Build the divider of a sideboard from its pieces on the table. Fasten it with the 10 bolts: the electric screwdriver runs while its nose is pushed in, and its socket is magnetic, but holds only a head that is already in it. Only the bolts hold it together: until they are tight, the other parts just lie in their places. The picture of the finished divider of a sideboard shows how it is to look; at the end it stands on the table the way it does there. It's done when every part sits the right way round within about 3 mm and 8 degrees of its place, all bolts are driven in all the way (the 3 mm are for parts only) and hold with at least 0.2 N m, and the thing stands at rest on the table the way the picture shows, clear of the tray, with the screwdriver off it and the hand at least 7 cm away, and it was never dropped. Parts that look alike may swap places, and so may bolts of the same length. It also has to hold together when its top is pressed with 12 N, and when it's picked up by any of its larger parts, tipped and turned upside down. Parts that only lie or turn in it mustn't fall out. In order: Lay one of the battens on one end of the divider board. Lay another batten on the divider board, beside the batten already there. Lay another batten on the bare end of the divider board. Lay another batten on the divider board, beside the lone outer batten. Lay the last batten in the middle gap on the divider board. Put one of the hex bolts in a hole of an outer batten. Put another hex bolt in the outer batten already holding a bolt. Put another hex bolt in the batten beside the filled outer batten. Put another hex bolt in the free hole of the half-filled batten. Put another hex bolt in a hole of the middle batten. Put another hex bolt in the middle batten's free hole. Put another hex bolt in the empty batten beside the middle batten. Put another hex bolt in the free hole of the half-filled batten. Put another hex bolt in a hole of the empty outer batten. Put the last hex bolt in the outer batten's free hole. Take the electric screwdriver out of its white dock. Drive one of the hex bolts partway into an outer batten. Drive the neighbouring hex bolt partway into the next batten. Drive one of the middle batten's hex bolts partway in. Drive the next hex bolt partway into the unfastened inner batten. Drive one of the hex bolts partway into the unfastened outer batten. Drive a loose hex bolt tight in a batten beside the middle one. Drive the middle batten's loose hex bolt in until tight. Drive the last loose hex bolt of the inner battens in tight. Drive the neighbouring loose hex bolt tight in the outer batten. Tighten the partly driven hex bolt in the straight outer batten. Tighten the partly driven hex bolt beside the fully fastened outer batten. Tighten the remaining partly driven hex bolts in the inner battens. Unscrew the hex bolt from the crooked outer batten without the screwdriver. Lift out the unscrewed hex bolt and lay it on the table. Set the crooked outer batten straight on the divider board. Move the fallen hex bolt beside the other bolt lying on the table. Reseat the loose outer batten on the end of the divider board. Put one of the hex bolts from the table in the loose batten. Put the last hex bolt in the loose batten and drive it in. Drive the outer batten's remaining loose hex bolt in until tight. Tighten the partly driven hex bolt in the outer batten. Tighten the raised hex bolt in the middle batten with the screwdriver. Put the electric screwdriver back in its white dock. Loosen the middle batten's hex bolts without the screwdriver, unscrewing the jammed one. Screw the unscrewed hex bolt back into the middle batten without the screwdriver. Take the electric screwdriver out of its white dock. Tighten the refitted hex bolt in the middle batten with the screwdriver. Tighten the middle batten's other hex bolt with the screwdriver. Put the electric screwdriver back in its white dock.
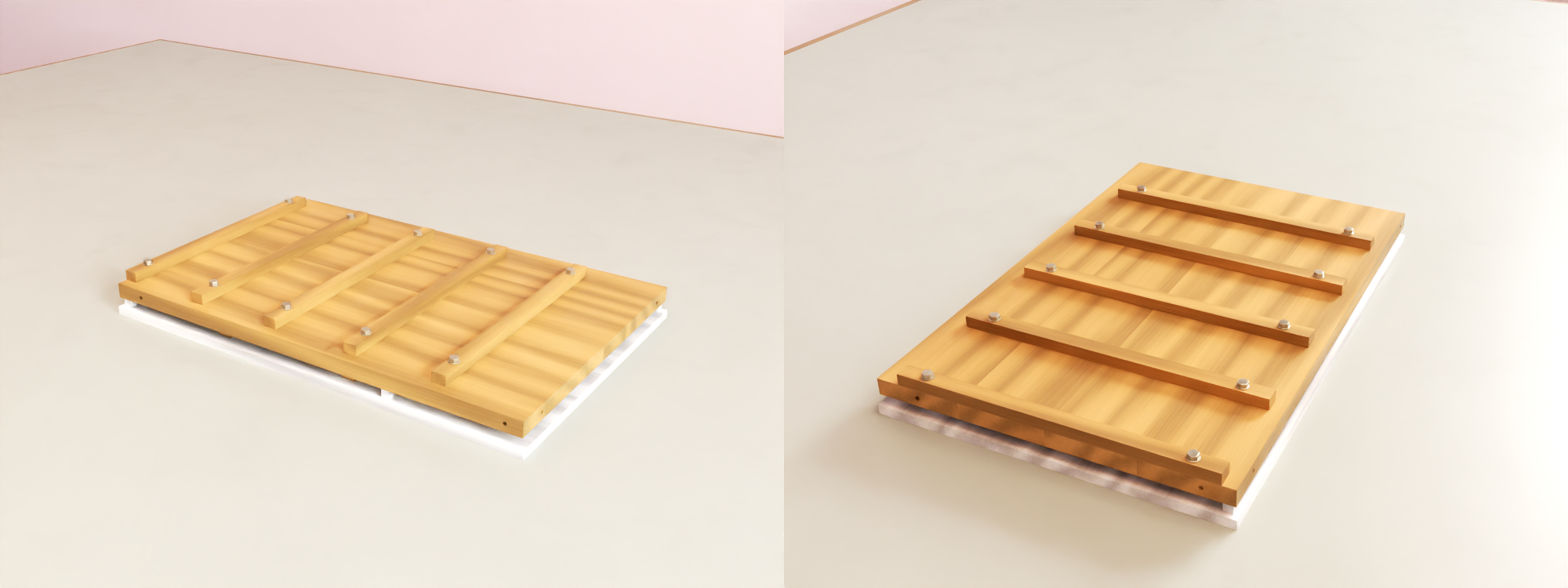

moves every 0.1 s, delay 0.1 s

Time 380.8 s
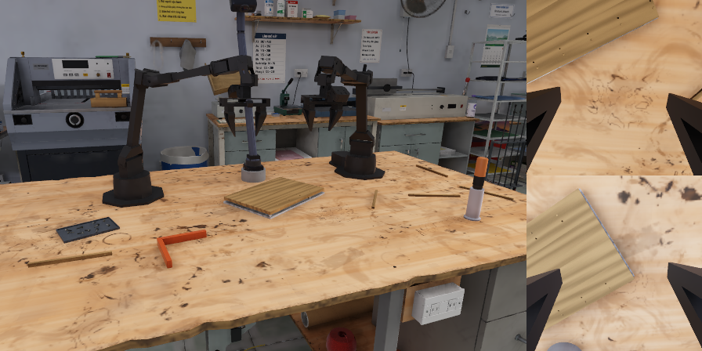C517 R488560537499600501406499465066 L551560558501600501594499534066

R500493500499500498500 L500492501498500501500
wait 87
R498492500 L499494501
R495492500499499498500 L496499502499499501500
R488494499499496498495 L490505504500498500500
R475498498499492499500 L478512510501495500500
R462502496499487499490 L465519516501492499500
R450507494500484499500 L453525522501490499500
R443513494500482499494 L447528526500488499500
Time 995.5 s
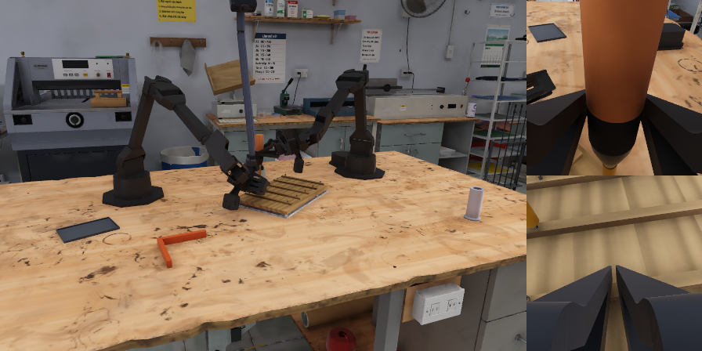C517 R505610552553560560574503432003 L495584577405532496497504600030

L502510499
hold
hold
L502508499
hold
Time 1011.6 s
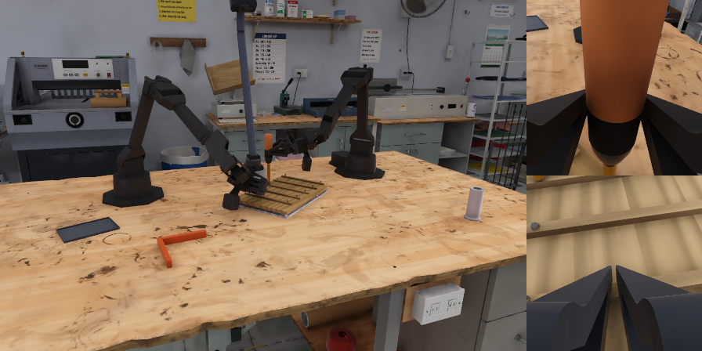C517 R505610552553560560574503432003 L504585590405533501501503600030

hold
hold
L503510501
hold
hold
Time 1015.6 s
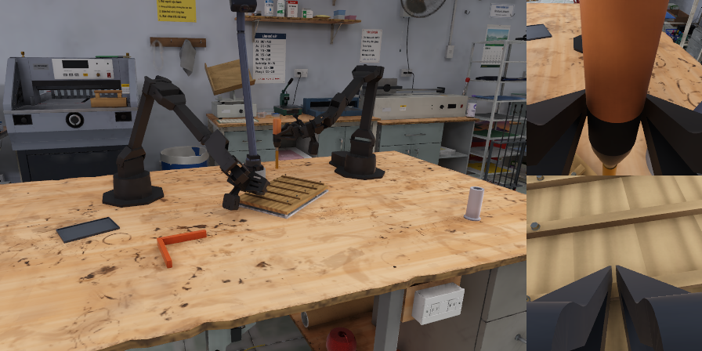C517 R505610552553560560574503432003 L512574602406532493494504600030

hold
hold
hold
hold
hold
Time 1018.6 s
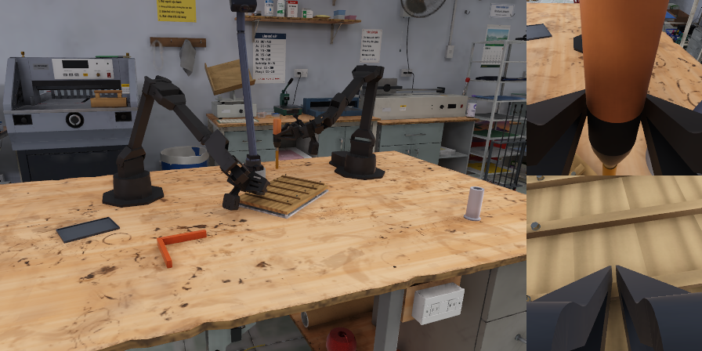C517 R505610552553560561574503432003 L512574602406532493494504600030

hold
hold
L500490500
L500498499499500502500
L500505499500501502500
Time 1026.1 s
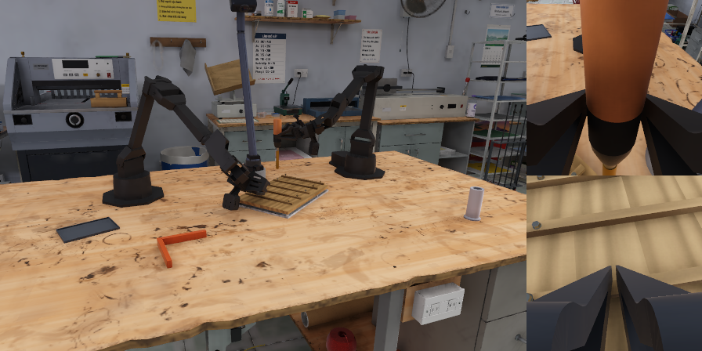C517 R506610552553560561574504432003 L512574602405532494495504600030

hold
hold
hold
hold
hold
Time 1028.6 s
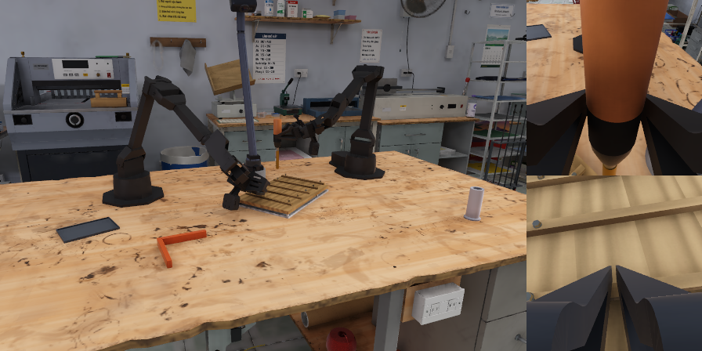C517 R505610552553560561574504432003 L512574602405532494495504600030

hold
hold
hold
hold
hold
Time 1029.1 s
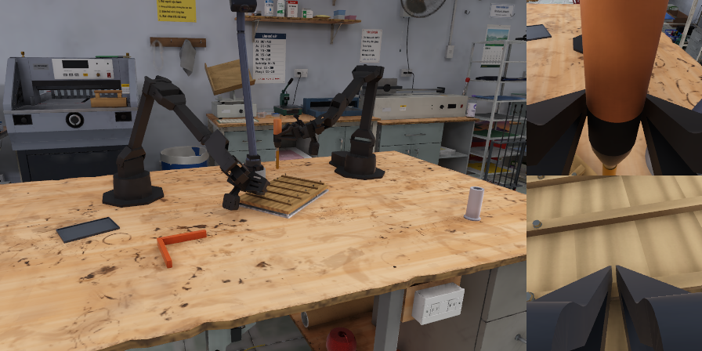C517 R505610552553560561574504432003 L512574602405532494495504600030

hold
hold
hold
hold
hold
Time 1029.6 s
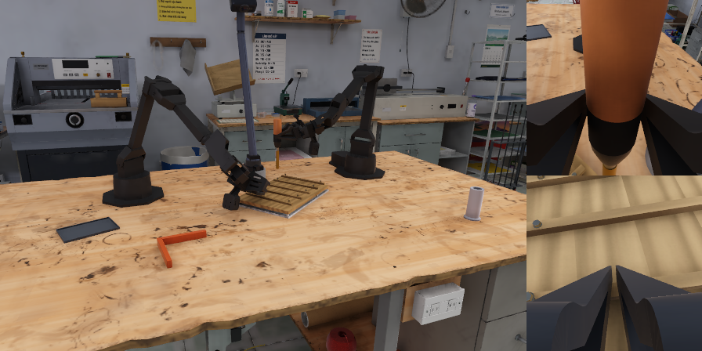C517 R506610552553559561574504432003 L512574602405532494495504600030

hold
hold
hold
hold
hold
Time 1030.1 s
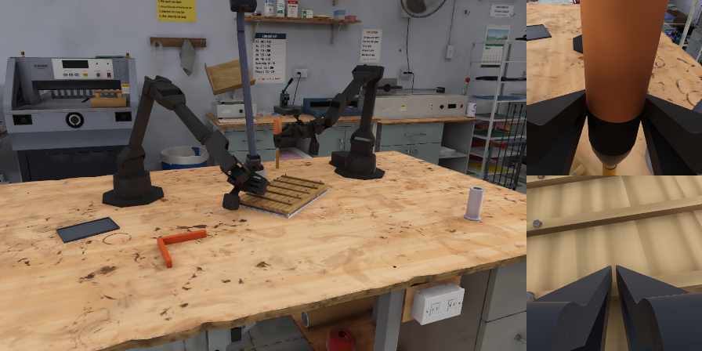C517 R506610552553560561574504432003 L512574602405532494495504600030

hold
hold
hold
hold
hold
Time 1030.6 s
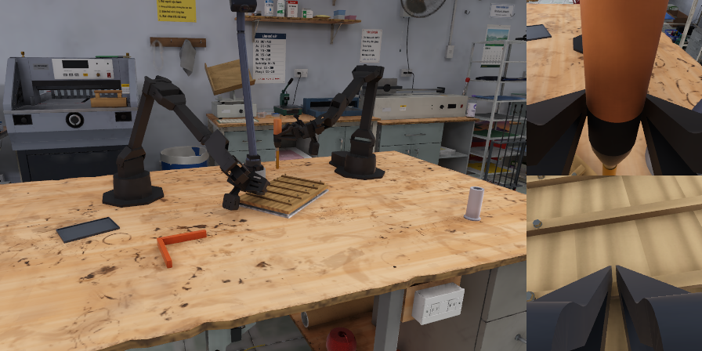C517 R505610552553560561574504432003 L512574602405532494495504600030

hold
hold
hold
hold
hold
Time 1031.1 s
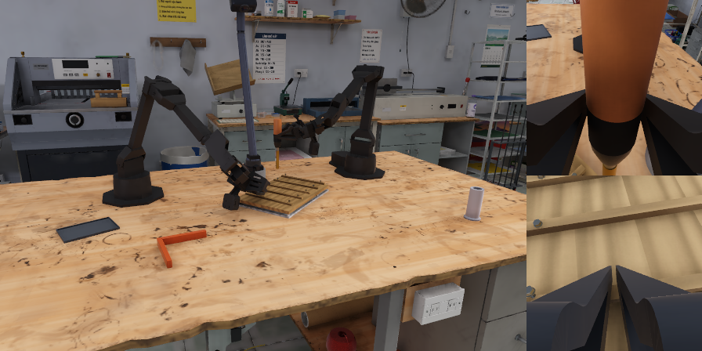C517 R505610552553560561574503432003 L512574602405532494495504600030

hold
hold
hold
hold
hold
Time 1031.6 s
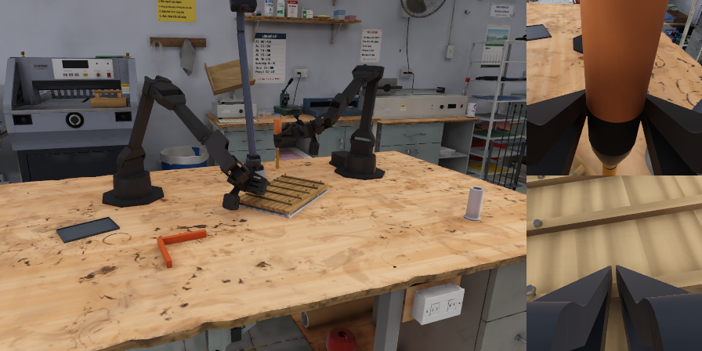C517 R505610552553560561574503432003 L512574602405532494495504600030

hold
hold
hold
hold
hold
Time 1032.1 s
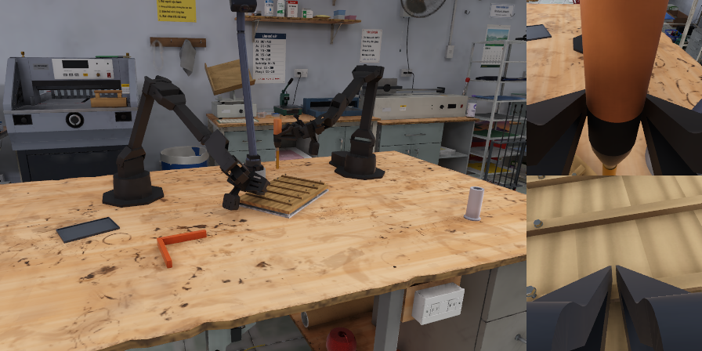C517 R505610552553560561574503432003 L512574602405532494495504600030

hold
hold
hold
hold
hold
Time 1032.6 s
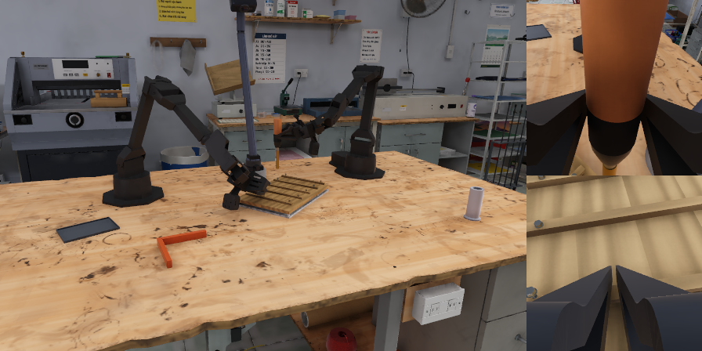C517 R506610552553559561573503432003 L512574602405532494495504600030

hold
hold
hold
R498502500
R501491499500499499500
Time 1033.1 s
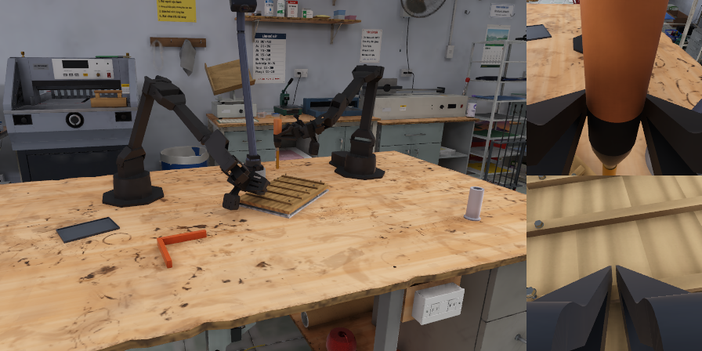C517 R506610552553559561573503432003 L512574602405532494495504600030

R504477499501499497500
R505467498
R506460497
R505462496498500495500
hold
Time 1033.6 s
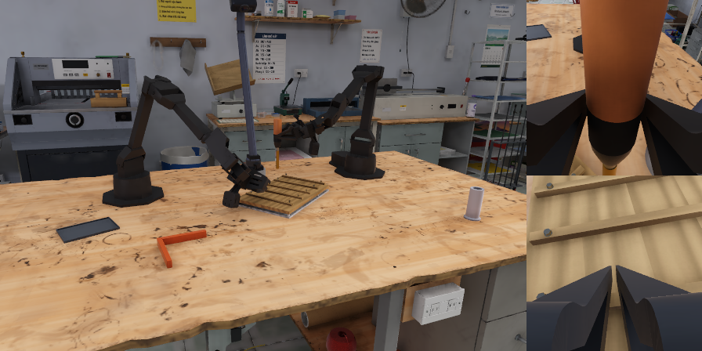C517 R505607552551559563574506433003 L512574602405532494495504600030

hold
R504482497
hold
hold
hold
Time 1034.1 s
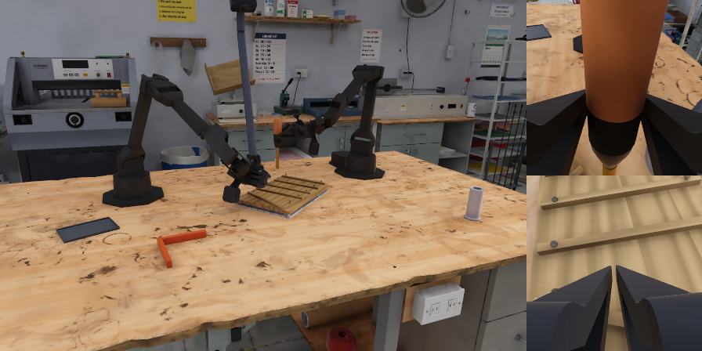C517 R505603552552559562574505433003 L512574602405532494495504600030

hold
hold
hold
hold
hold
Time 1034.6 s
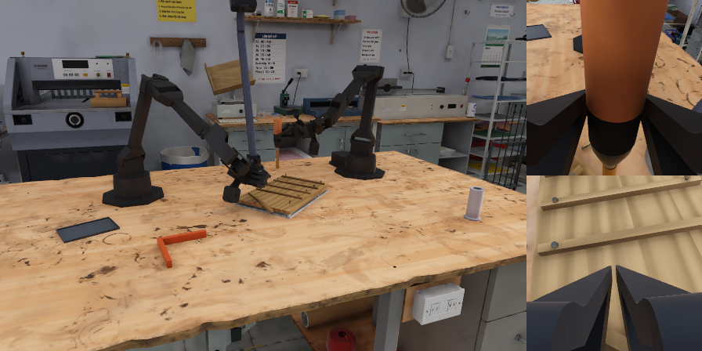C517 R505603552552559562574505433003 L512574602405532494495504600030

hold
hold
hold
hold
hold
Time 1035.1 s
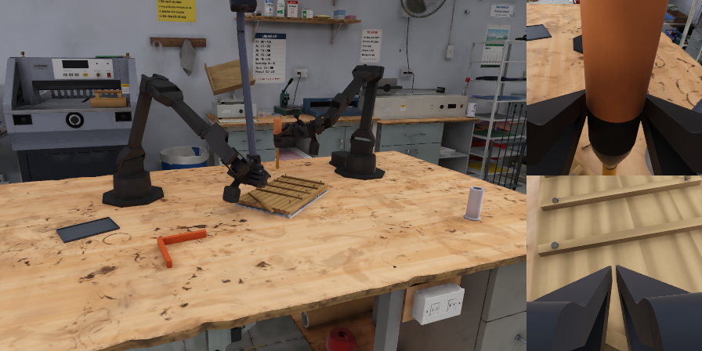C517 R506603552552558562574505433003 L512574602405532494495504600030

hold
hold
hold
hold
hold
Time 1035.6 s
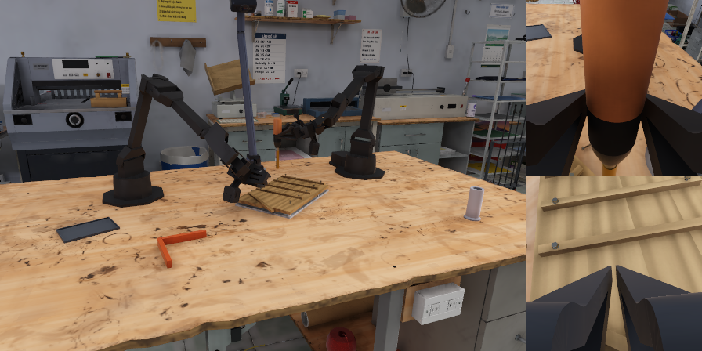C517 R506603552552558562574505433003 L512574602405532494495504600030

hold
hold
hold
hold
hold
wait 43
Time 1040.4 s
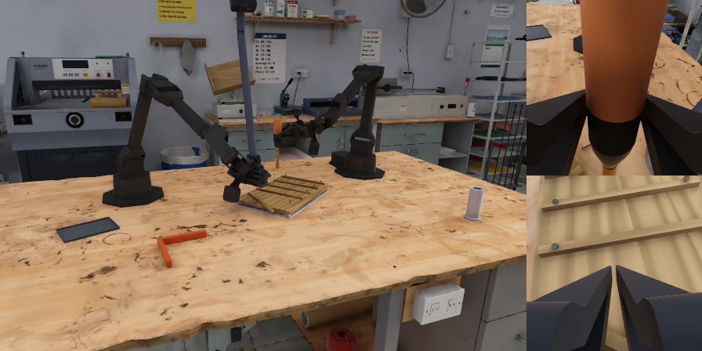C517 R506603552552558562574505433003 L512574602405532493495504600030

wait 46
R505488499499500497500
R509495501499499499500 L498484498498499503500
R515501505498498500500 L498483498497499503500
R523508510497497501500
R526513513497496500500
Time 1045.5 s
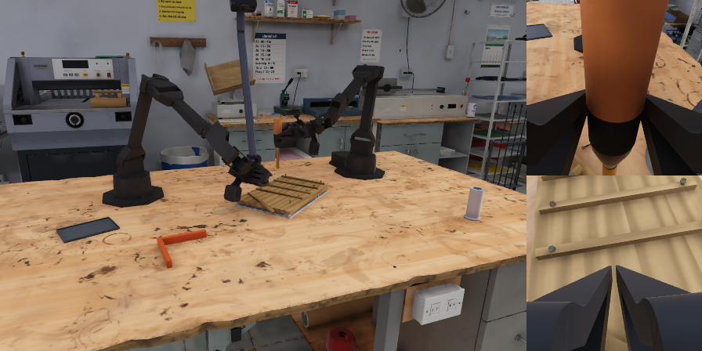C517 R507603552552559562575505434003 L512574602406532493494504600030

R520514510
R512513506498498499500
R507509501
R506504499
R506500499
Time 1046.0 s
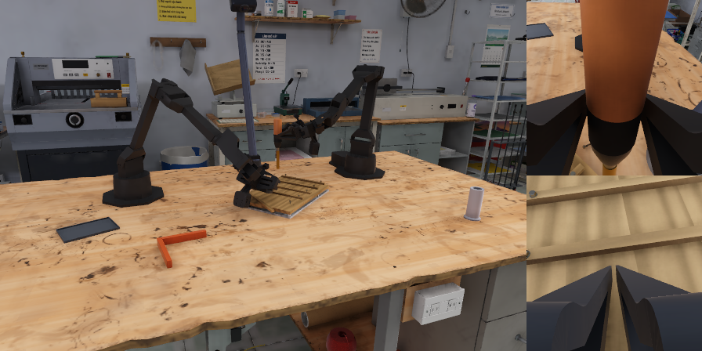C517 R512611556547562563577505437003 L512574602406532493493504600030

R505498499
R503500498499501499500
R501503498499500500500
R500505498499500501500
R499507498
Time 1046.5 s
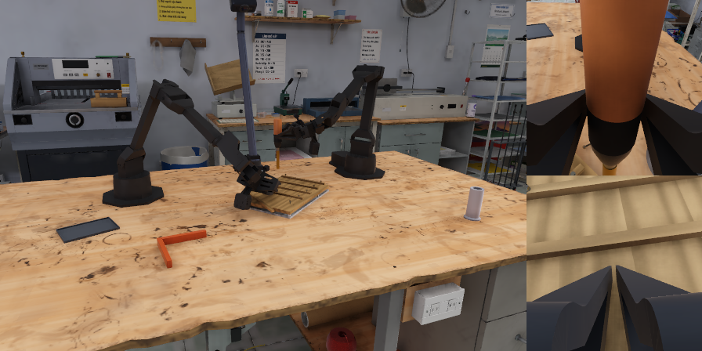C517 R512612556548561562577505436003 L512574602406532493493504600030

hold
R498507498499500502500
hold
hold
hold
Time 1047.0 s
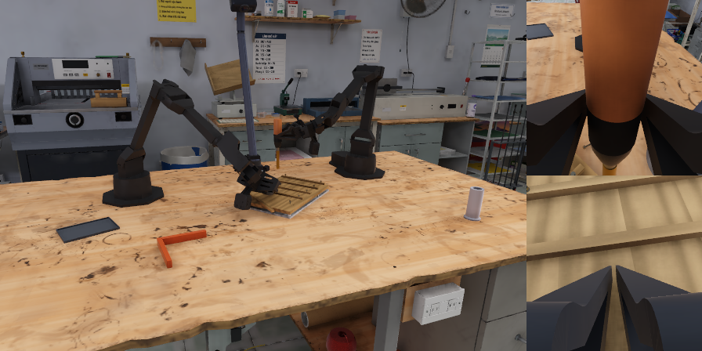C517 R513612556548561563577505436003 L512574602406532492493504600030

hold
hold
hold
hold
hold
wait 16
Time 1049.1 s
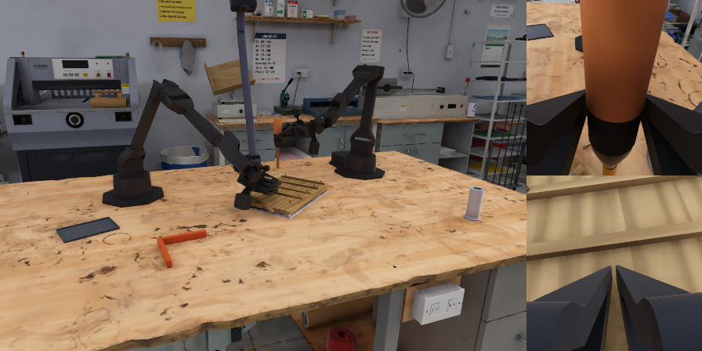C517 R513612556548561562577505436003 L512573602406532492493504600030

hold
hold
hold
hold
hold
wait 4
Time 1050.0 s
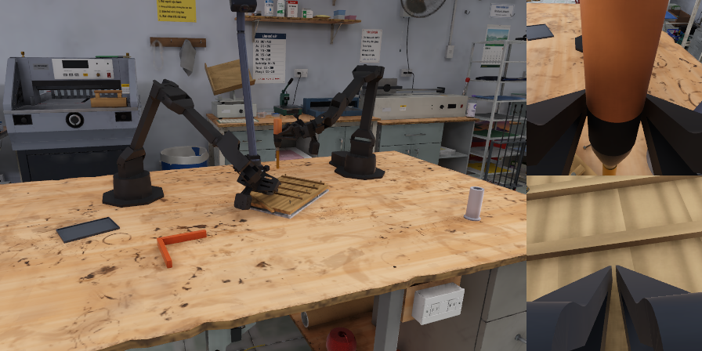C517 R513612556548561562577505436003 L512573602406532492493504600030

hold
hold
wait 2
L499490499498501503500
L500500500499501502500
L501508500500501502500
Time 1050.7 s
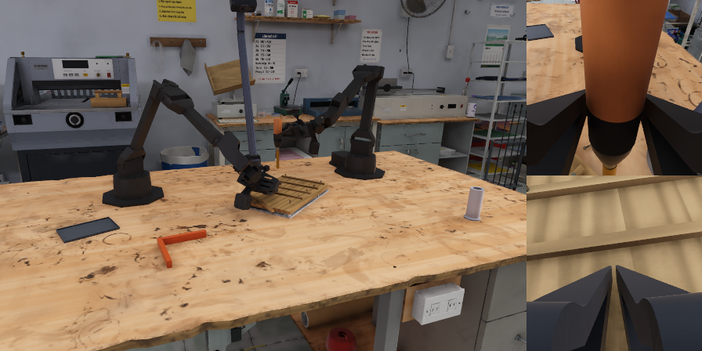C517 R513612556548561562577505436003 L512573602406532492494505600030

L502516500501501502500
L501514500501503502500
L500508499500505503500
L499502498500505503500
L499500498500505502500
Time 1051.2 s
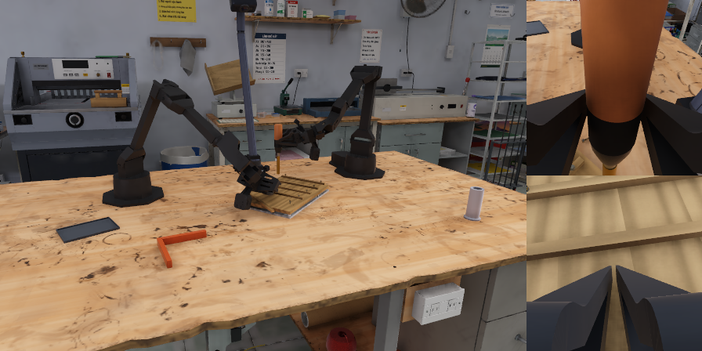C517 R513612556548561562577505436003 L513579602405531496497505600030

hold
hold
hold
L497491497
hold
hold
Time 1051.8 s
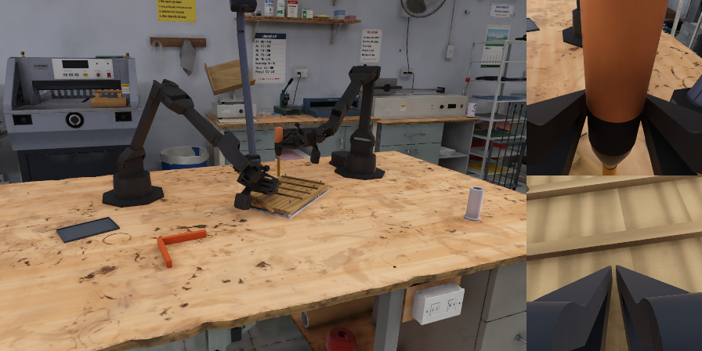C517 R513612556548561562577505436003 L513581603405532500502504600030

hold
L497492497499501503500
L497493497
L497495497498503502500
L497496497498504502500
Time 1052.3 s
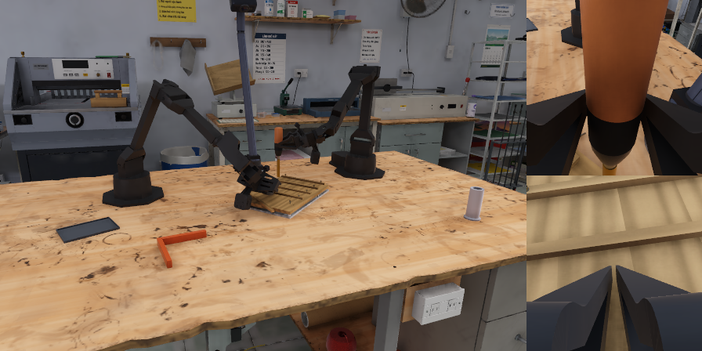C517 R513612556548561562577505436003 L513582603405532502503504600030

L497497497499504502500
L498497497499504503500
L499499498500503502500
L500503499500502500500
L500507500500501498500
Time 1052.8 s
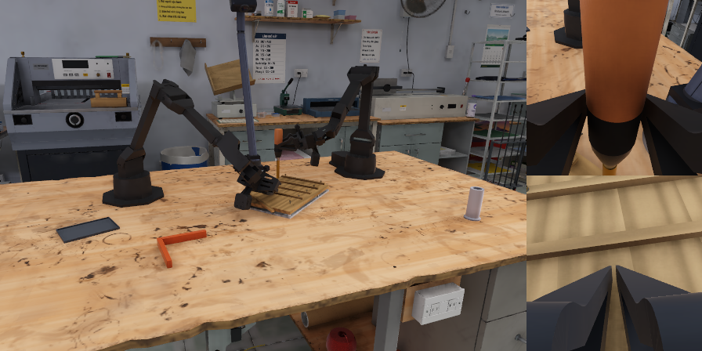C517 R513612556548561562577504436003 L513583603405531506507503600030

L501510500500500497500
L501510500500500497500
hold
hold
hold
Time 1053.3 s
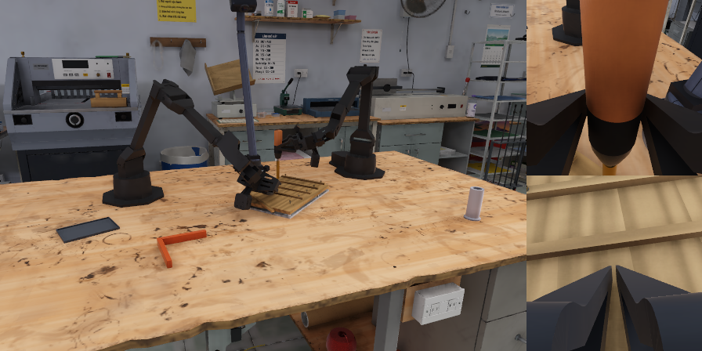C517 R513612556548561562577504436003 L513584603405531507508503600030

hold
hold
hold
hold
L502508499501499497500
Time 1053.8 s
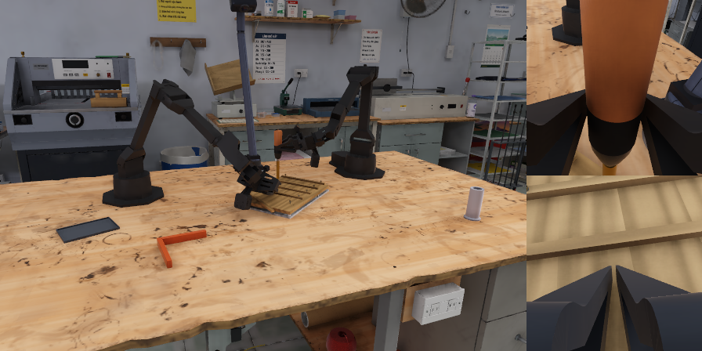C517 R513612556548561562577504436003 L513584603405532507508503600030

L502510499
hold
L503510500
L503509500
L503509500500500497500
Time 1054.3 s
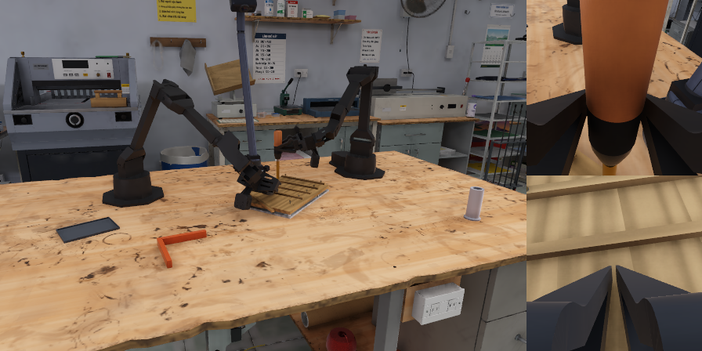C517 R513612556548561562577504436003 L513585603405532506507502600030

hold
hold
hold
hold
hold
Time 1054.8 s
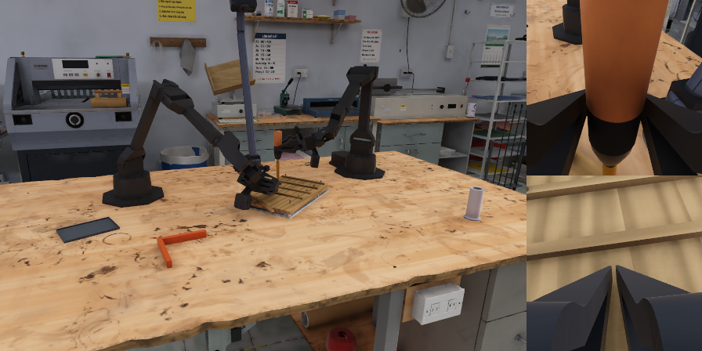C517 R513612556548561562577504436003 L513585603405532506507502600030

hold
L504509500
hold
hold
hold
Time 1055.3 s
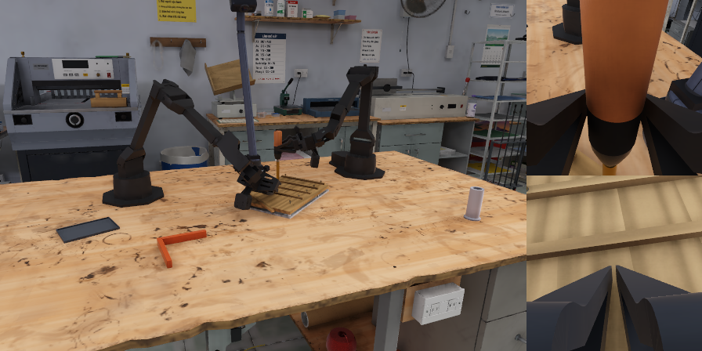C517 R513612556548561562577504436003 L513585603405532506508503600030

L503510500
hold
hold
hold
hold
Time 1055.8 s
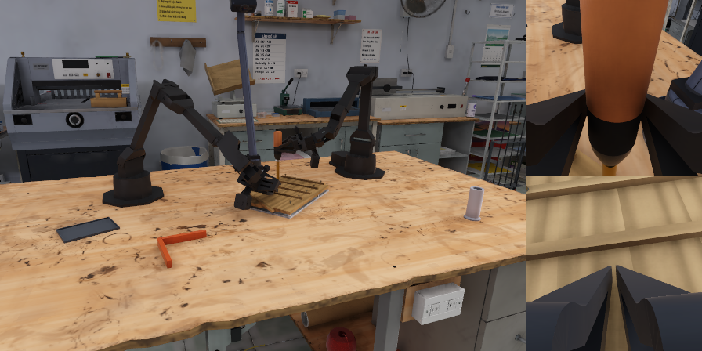C517 R513612556548561562577504436003 L513585603406532506508503600030

hold
hold
hold
L504509500
hold
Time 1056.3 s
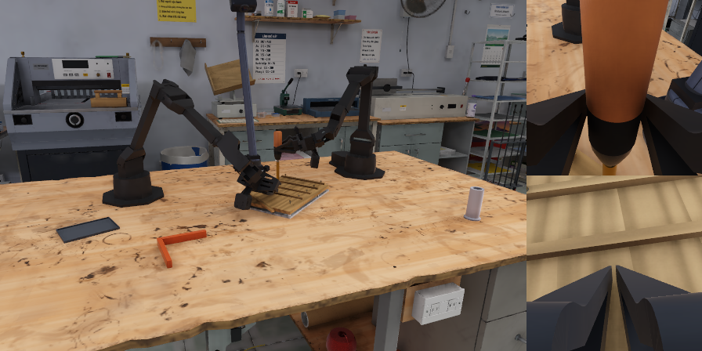C517 R513612556548561562577504436003 L513585603406532507508503600030

hold
hold
hold
L504510500
hold
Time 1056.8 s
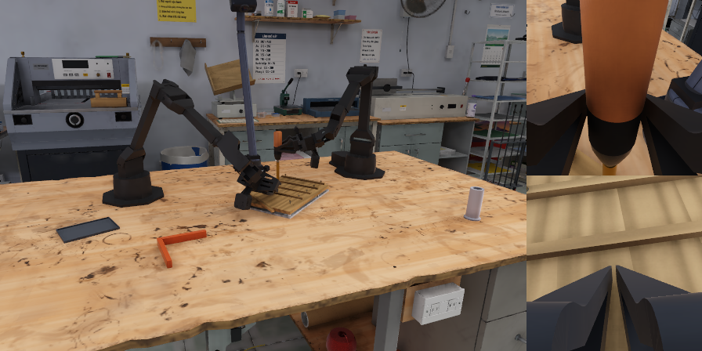C517 R513612556548561562577504436003 L513586603406532507508503600030

hold
hold
hold
hold
hold
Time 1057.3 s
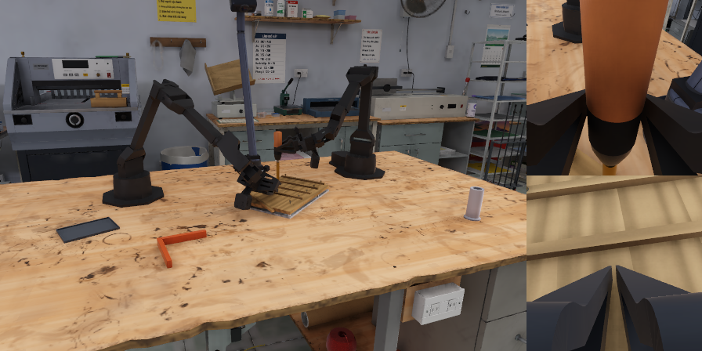C517 R513612556548561562577504436003 L513586603406532506508503600030

hold
hold
hold
hold
hold
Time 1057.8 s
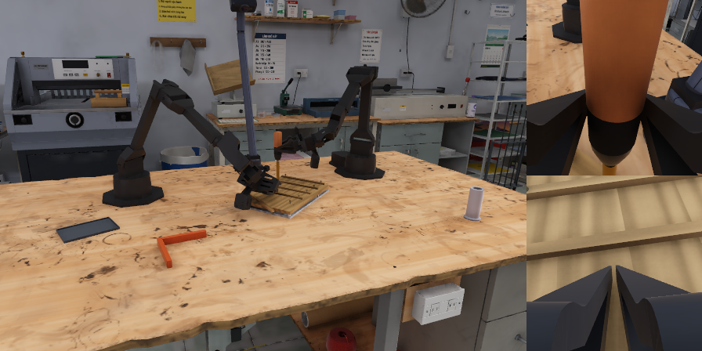C517 R513612556548561562577504436003 L513586603406532506508503600030

L503508500
L501499500500500500500
L499488500498499503500
L499483499
L499481500497498503500
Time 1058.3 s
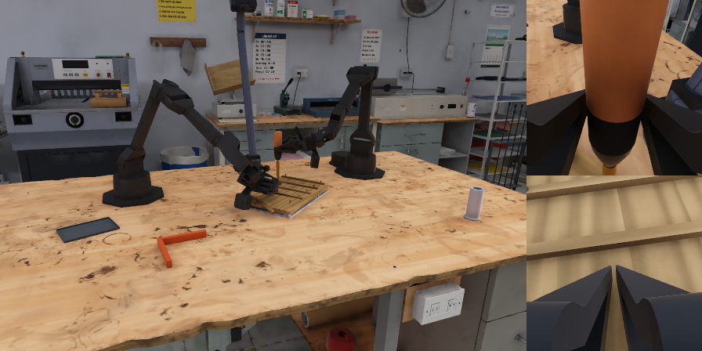C517 R513612556548561562577504436003 L513585603405532506507502600030

L498476499
L498469498496498504500
L500461499
L501459502496499504500
L508463514497499502500
